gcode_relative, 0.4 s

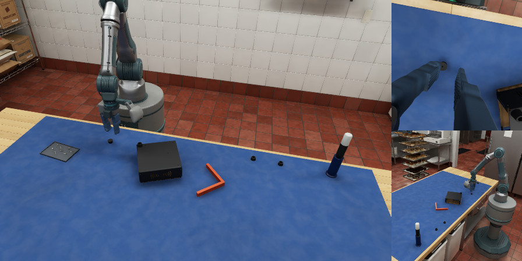R 400 75 75, 0 1 -100, 12 99 1, 32. Base. Camera 1375 664 884, -79 -16 -59, -23 97 3

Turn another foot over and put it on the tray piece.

G91 G1 X-4.5 Y-13.6 Z-30.7 A0.0 B-0.6 C-6.1 S31.5
